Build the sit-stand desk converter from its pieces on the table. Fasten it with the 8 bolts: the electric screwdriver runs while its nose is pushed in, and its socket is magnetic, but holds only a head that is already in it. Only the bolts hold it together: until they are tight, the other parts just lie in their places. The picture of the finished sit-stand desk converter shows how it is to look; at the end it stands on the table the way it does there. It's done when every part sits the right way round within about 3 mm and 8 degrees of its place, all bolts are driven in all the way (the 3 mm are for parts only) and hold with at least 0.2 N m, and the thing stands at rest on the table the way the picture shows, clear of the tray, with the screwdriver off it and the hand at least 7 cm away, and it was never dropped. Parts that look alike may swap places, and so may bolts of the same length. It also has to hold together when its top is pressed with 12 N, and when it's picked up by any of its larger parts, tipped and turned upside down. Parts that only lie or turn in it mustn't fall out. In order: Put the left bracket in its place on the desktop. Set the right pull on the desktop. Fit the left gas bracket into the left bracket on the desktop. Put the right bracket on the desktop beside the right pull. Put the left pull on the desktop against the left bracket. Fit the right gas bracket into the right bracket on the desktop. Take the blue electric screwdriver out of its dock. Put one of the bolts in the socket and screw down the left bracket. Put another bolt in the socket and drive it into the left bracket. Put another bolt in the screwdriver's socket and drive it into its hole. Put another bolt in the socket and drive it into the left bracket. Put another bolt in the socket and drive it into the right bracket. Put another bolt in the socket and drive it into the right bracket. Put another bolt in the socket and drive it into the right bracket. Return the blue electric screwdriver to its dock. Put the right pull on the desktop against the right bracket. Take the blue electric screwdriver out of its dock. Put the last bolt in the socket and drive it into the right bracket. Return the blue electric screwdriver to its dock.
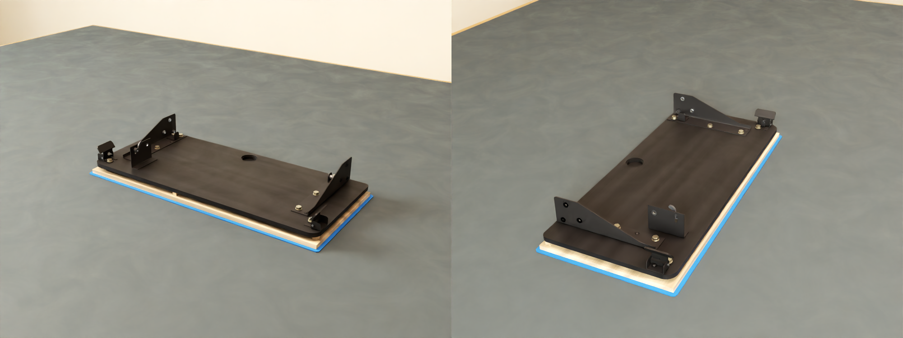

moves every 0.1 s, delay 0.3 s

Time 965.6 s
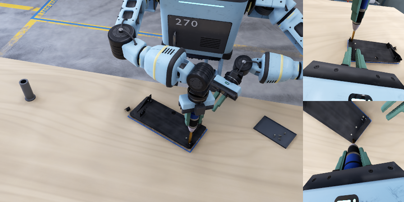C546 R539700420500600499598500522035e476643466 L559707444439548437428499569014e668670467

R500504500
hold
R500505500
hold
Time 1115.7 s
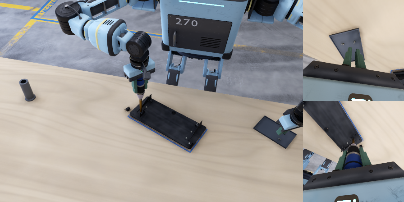C546 R489697461499600501415500447035e424641501 L631726430491597524405499469012e682644471

R501500501
R500500501
hold
R499499500
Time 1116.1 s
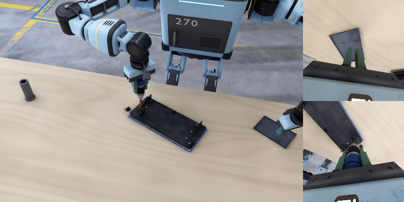C546 R490698461499600501415500447035e424641501 L631726430491597524405499469012e682644471

R499500500
R499500499
hold
R501499499
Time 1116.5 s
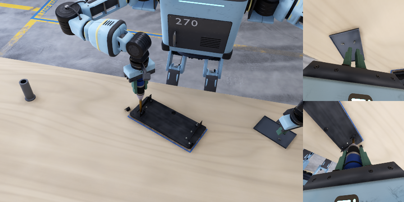C546 R489698461499600501415500447035e424641501 L631726430491597524405499469012e682644471

R501500499
R502500500
hold
R501500501
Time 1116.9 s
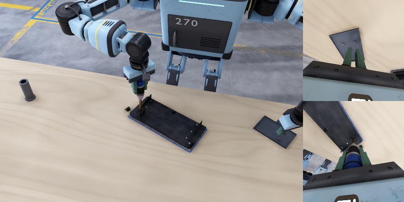C546 R489698461499600501415500447035e424641501 L631726430491597524405499469012e682644471

hold
R500500502
R499499501
hold
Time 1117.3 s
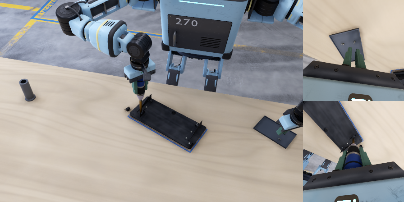C546 R489698461499600501415499447035e424641500 L631726430491597524405499469012e682644471

R499500500
R500500499
hold
hold
